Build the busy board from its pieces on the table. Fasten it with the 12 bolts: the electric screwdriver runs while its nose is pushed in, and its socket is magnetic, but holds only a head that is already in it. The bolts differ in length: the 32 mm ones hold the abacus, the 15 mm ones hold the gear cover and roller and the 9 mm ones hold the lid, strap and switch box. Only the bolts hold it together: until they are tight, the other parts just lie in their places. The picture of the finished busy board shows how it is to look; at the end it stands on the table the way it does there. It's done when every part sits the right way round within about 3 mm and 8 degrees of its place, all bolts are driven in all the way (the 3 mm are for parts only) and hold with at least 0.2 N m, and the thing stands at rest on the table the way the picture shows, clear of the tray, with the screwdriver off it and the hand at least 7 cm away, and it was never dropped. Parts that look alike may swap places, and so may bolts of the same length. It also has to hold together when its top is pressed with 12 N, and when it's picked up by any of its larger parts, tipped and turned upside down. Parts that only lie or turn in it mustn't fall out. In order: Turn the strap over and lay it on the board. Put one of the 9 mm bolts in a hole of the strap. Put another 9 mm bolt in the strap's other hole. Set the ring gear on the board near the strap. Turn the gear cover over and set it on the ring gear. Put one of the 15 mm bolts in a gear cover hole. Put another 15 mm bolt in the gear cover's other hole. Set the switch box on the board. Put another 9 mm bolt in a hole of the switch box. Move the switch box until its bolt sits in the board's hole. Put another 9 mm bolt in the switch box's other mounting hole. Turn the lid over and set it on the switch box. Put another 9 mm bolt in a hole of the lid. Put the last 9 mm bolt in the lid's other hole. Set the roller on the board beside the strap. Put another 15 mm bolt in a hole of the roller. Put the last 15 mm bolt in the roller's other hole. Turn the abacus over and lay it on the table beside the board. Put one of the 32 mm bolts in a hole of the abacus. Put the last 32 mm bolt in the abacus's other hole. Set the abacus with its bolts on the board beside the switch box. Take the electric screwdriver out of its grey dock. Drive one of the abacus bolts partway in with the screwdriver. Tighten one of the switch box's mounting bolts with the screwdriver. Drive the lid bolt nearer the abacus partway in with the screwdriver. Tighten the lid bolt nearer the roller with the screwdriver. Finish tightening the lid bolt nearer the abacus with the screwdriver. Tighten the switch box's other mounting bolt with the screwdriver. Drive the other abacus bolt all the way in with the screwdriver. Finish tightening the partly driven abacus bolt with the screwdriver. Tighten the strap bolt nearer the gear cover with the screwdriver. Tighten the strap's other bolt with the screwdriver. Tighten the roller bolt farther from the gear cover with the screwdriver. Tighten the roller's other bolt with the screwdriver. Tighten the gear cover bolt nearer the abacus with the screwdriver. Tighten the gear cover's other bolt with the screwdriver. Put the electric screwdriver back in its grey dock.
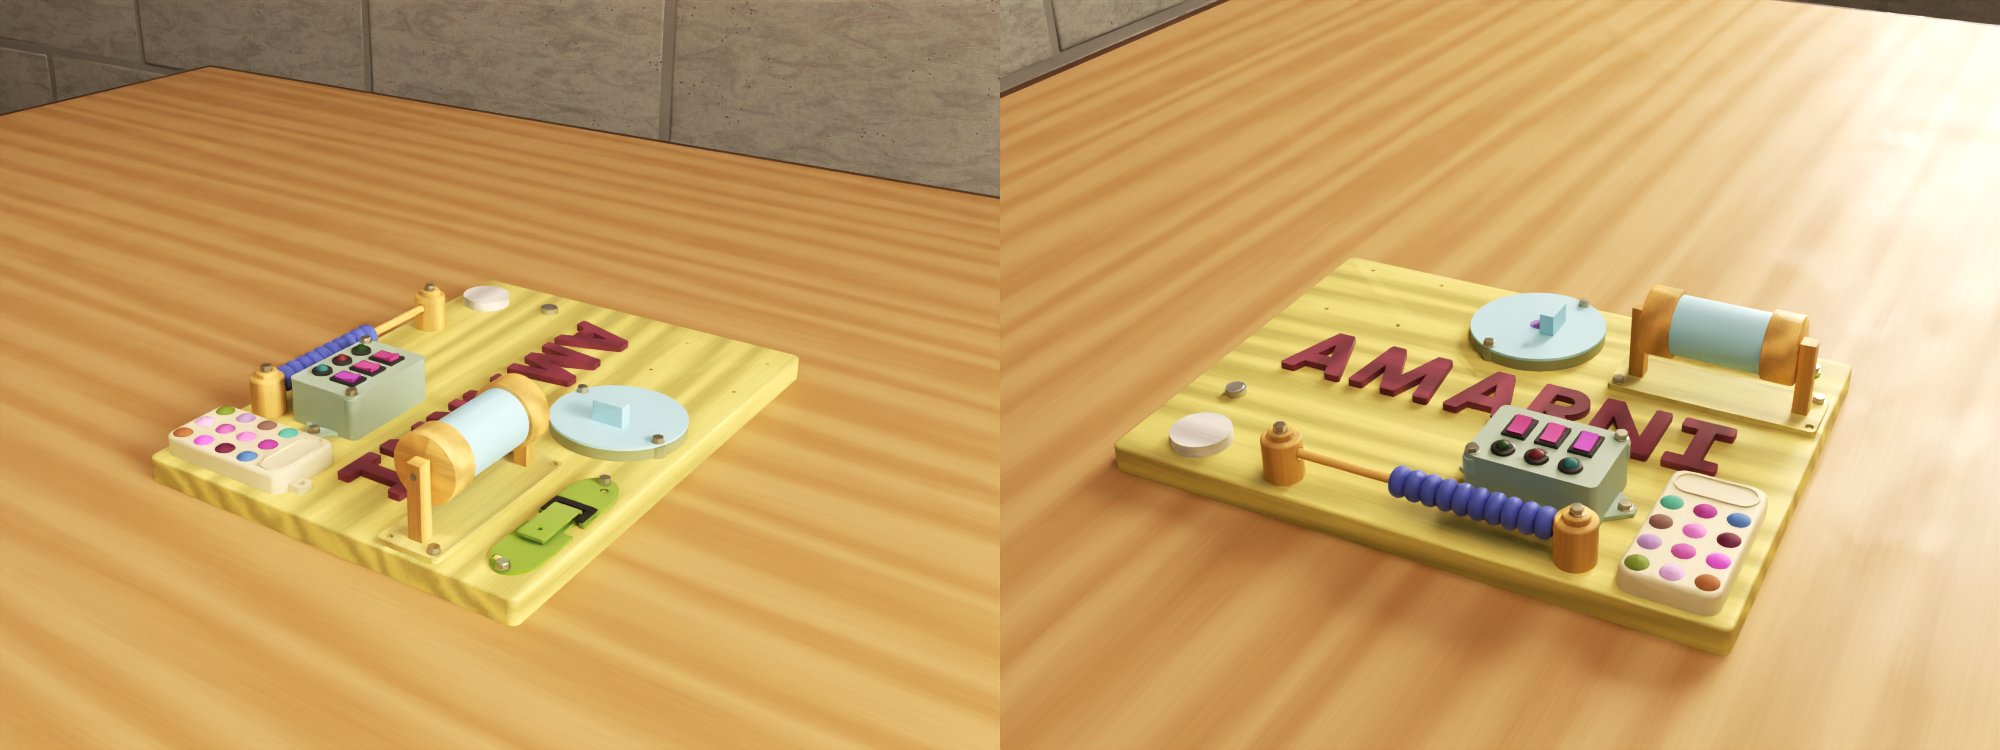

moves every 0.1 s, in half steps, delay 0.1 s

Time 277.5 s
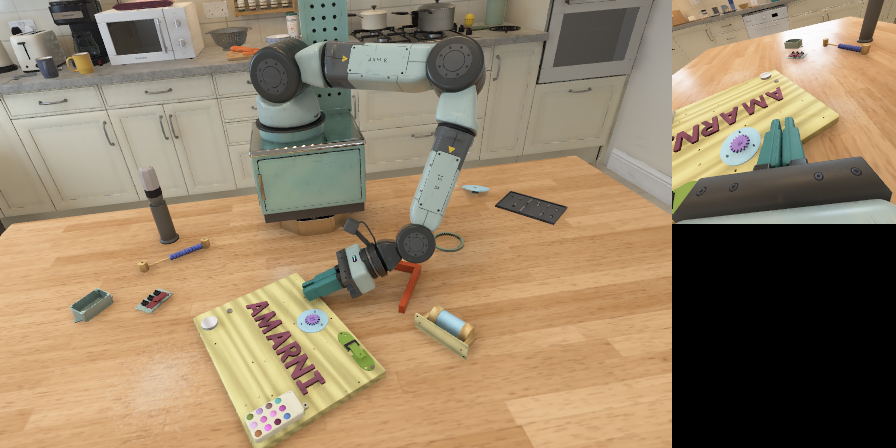C533 R475635404408537489488500599006e552545449

hold
hold
hold
hold
hold
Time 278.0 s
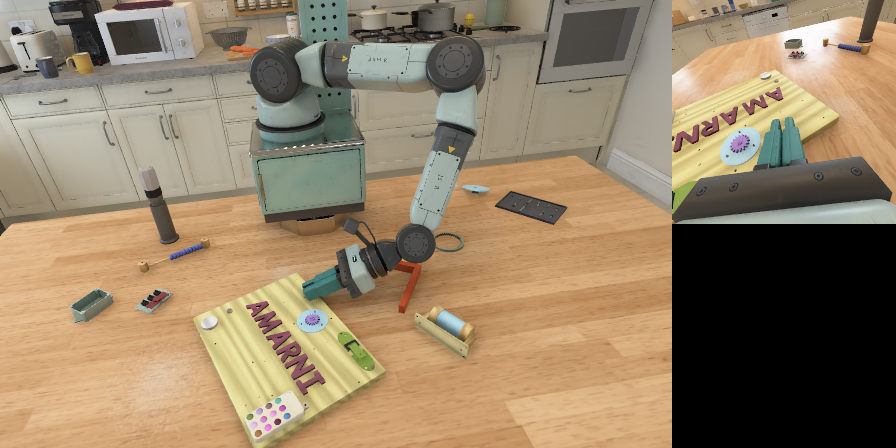C533 R475635404408537489488500599006e552545449

hold
hold
hold
hold
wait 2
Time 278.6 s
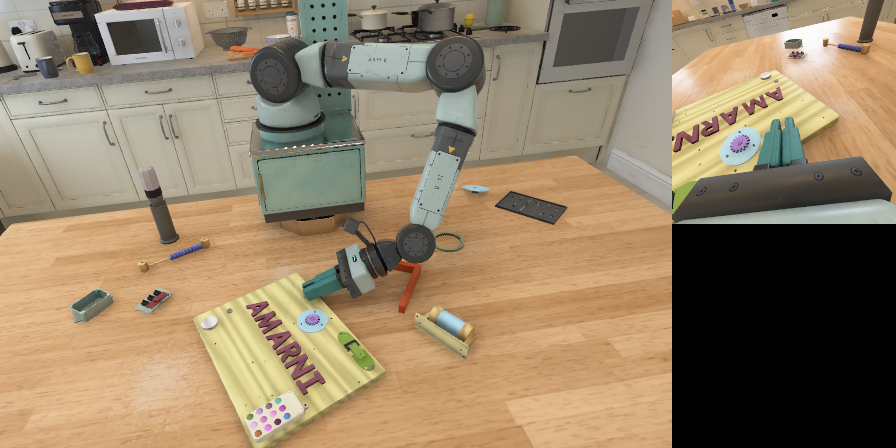C533 R475635404408537489488500599006e552545449

R500496500499500498500
R501486497498500496500
R503476494491504491500
R508476485480510479500
